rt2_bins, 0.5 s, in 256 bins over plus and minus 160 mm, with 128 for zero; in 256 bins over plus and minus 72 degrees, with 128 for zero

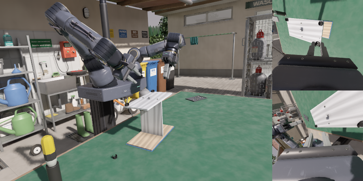R 418 -261 308, 0 79 -61, -21 -60 -78, 32. L 461 -51 284, 0 -48 -88, -9 87 -48, 19. Base. Camera 929 -908 436, -61 76 -23, 79 61 -7

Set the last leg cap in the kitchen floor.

0 132 41 78 87 134 117 181 142 104 94 173 128 132 255 128 128 128
